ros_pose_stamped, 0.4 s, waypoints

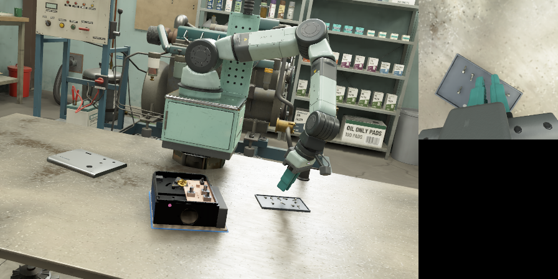R 225 315 48, -16 -32 -93, -86 50 -2, 12. Camera 1536 284 501, -95 -16 -26, -20 97 14
pose: {position: {x: 0.2249, y: 0.3148, z: 0.0478}, orientation: {x: 0.488, y: -0.853, z: 0.101, w: 0.153}}
gripper: {position: 0.0117}

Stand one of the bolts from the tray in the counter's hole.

pose: {position: {x: 0.2264, y: 0.3288, z: 0.0224}, orientation: {x: 0.468, y: -0.786, z: 0.206, w: 0.349}}
